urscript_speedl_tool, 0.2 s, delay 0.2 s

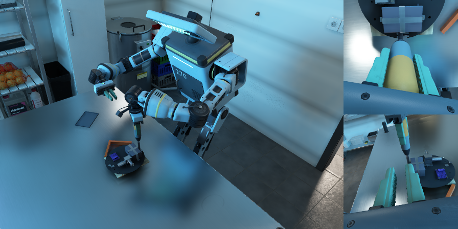R -281 858 1280, 62 19 -76, -77 0 -63, 15. L -130 912 1076, 5 100 -2, -33 4 94, 34. Base. Camera 1113, 3 60 80, 100 -5 0

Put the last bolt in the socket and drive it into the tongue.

speedl(in_tool([0.000, 0.000, 0.000, 0.00, 0.00, 0.00]), a=5) # right
rq_move(219) # right
speedl(in_tool([0.000, 0.000, 0.000, 0.00, 0.00, 0.00]), a=5) # left
rq_move(255) # left
set_base([0.000, 0.000, 0.00])
